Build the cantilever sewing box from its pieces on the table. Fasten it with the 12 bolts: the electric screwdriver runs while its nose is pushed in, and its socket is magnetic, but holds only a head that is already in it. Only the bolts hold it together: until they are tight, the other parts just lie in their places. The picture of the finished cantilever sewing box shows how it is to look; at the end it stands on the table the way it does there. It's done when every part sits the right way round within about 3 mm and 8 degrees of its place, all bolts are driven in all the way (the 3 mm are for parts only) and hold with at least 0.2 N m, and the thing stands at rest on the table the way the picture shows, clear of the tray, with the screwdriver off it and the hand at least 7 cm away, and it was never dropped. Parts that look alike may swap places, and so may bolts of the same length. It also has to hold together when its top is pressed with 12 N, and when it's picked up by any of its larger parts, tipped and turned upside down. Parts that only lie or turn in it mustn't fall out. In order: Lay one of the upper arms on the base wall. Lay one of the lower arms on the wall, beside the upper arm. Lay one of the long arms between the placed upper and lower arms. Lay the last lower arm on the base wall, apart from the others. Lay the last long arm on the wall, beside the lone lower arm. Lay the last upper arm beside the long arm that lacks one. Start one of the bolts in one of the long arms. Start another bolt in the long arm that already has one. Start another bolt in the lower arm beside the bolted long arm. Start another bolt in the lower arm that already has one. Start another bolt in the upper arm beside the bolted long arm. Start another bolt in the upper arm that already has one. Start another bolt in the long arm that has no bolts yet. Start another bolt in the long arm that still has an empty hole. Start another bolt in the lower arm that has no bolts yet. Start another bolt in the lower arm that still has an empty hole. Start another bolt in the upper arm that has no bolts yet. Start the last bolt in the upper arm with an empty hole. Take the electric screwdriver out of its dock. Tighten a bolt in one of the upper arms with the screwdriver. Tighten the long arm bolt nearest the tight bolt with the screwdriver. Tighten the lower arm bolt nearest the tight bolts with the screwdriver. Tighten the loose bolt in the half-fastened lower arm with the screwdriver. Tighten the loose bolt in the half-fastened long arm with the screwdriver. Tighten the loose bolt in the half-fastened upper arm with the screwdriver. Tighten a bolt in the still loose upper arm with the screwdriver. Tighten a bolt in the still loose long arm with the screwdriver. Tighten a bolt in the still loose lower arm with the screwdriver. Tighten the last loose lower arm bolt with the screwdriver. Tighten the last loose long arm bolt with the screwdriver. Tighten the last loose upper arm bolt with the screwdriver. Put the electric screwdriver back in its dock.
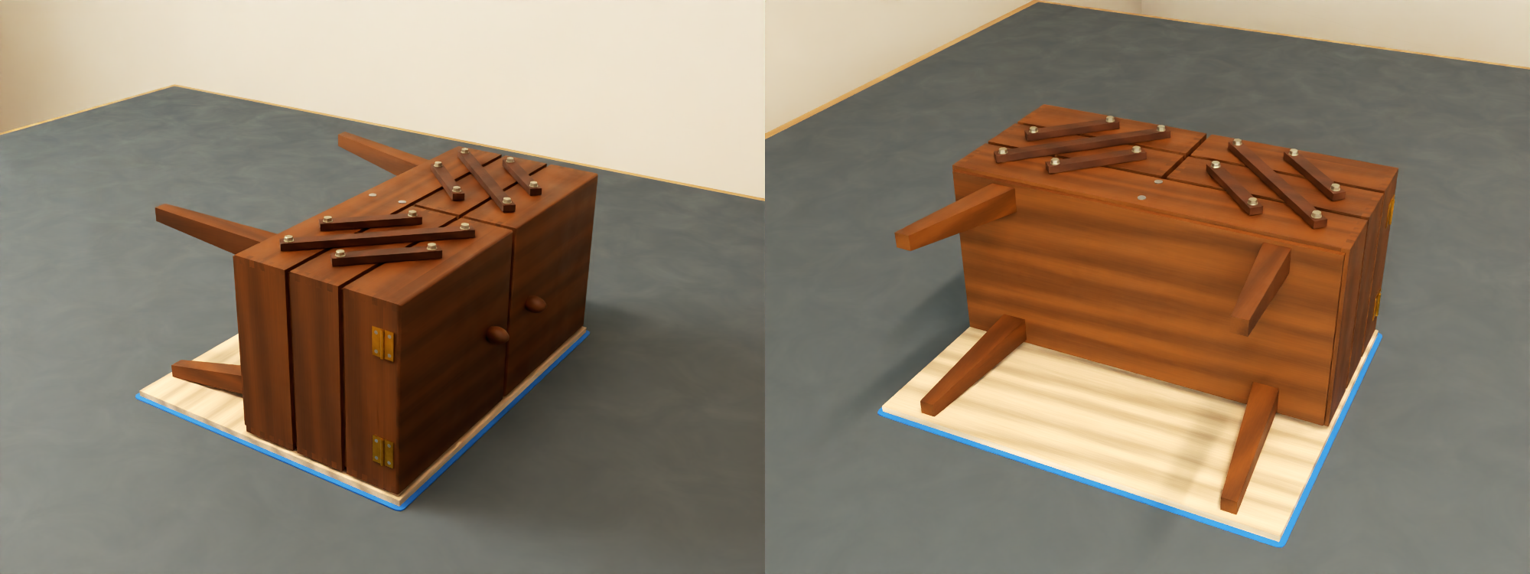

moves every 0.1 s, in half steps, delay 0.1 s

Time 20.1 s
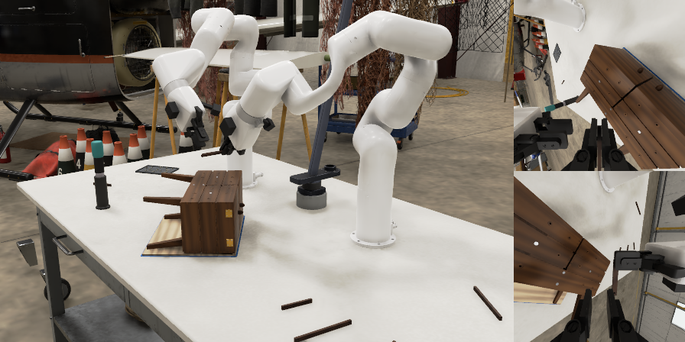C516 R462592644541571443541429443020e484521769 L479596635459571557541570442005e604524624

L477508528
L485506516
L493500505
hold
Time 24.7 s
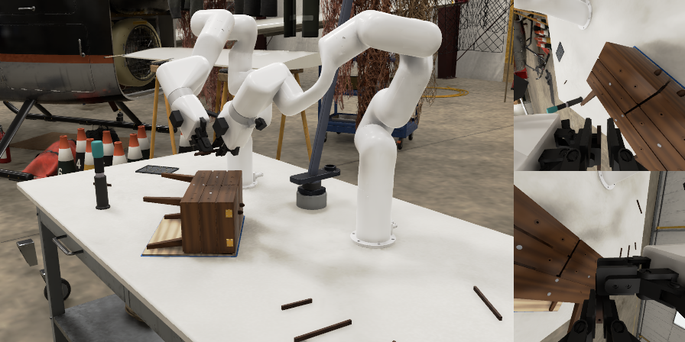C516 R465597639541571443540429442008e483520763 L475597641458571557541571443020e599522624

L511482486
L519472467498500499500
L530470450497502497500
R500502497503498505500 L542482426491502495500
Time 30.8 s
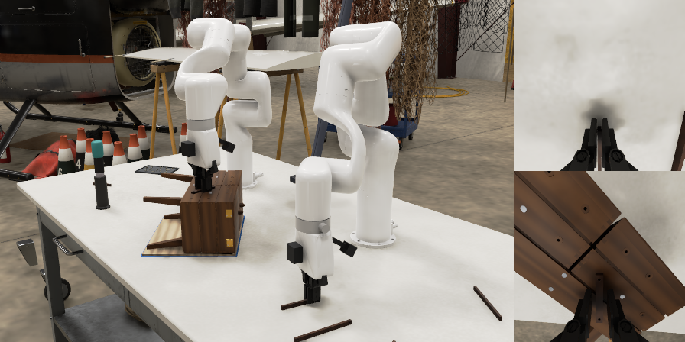C516 R464620627500600500567500426021e479527728 L530658539500600499542500409005e562525607

hold
hold
hold
hold
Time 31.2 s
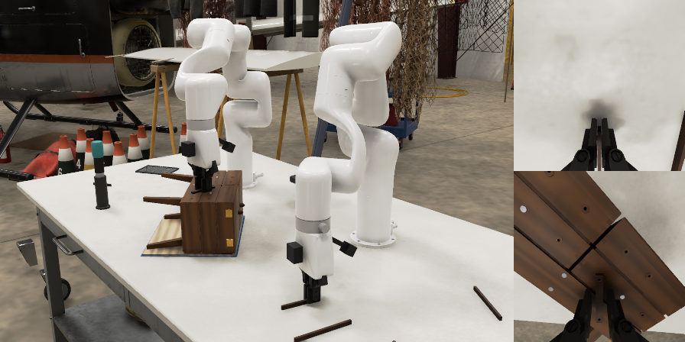C516 R464620627500600500567500426021e479527728 L530658539500600499542500409005e562525607

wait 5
R500490500 L498490499
R499478502 L497476500
R499460504494500495500 L496456502
R500448513486502489500 L496442505
R497442523472506480500 L489430514503498503500
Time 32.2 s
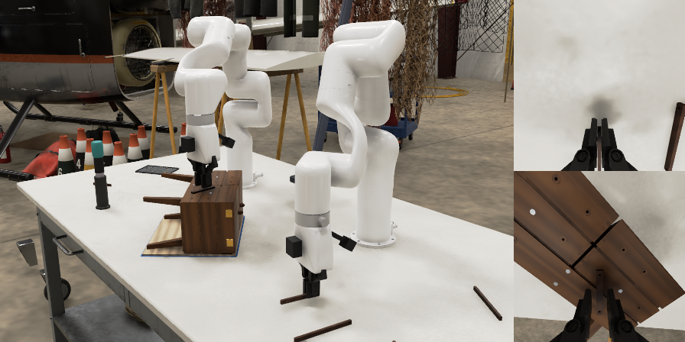C516 R464616627501600499567499426021e479526730 L530653540500600499542500409005e566523610

R496444533462506471500 L477424528507498504500
R493450541457508465500 L469420544511498506500
R493448543455508463500 L463420558514496509500
R494450542457508465500 L460424571515496510500
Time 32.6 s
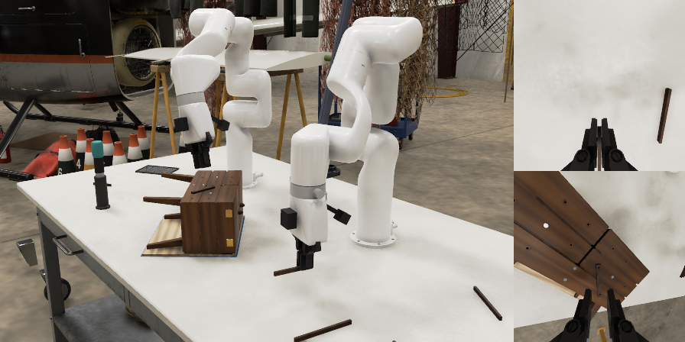C516 R463604633518595475561469427021e481521748 L526637545497600503543504410005e578521617

R492454538463506467500e506498578 L456434580518496510500e558502527
R497466529470504473500 L453444586520496511500
R495470522476504478500 L453450593521496512500
R501482514484502485500 L453456596521496512500
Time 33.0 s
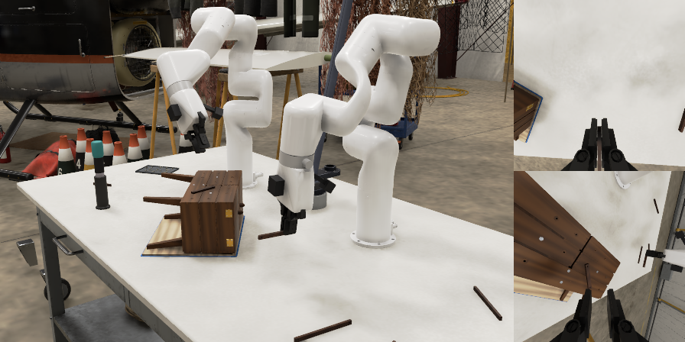C516 R462595641536578449547438438021e484520765 L517623561489599513545517412005e591521624

R498488509490502490500 L452458597521496512500
R499496504 L451460595521494512500
R499498502 L451458595521494512500
L453460593520496511500
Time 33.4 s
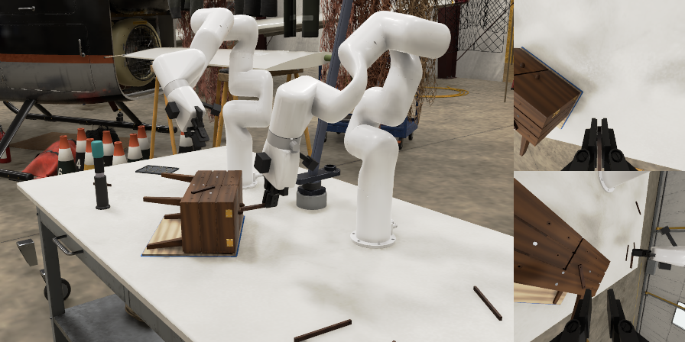C516 R462592643541571443541429442021e484521769 L507614580480594526546533418005e599522627

L452460590520496511500
L450458596521496512500
L450456596523496513500
L453460593523496513500
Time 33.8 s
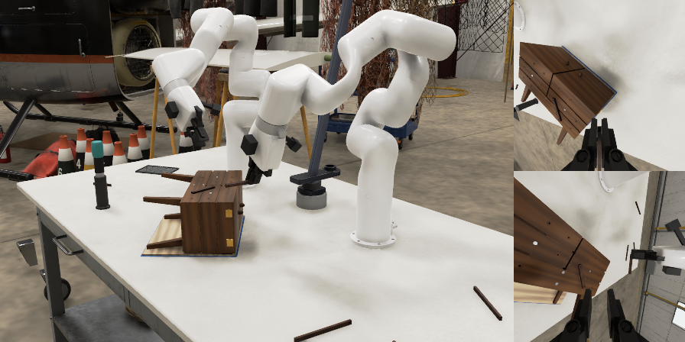C516 R462592643541571443541429442021e484521768 L497605600472588538546547425005e604524628

L453464596523496513500
L452468597524494512500
L452476597524494512500e502500481
L455488587520496511500
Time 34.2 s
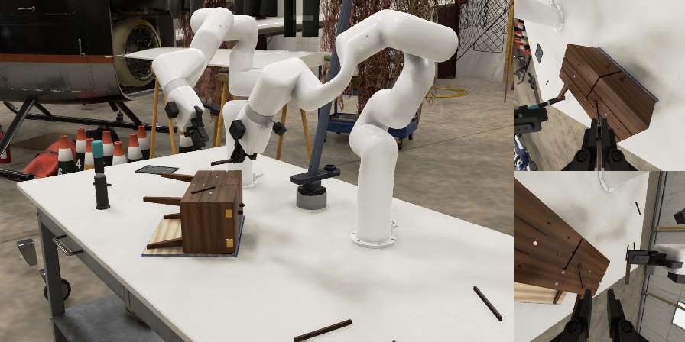C516 R462592643541571443541429442021e484521768 L487597620464578550544562435005e606525627

L458500577512498507500
L461508564506498505500
L467510550
L478510531
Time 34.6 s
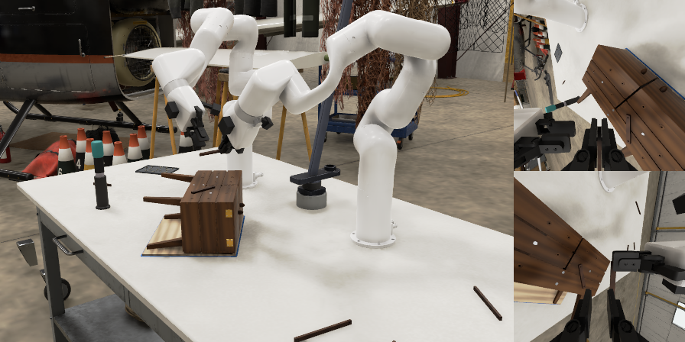C516 R462592643541571443541429442021e484521768 L478596637459571557541570442005e603523624

L485506519
L492504506
hold
hold
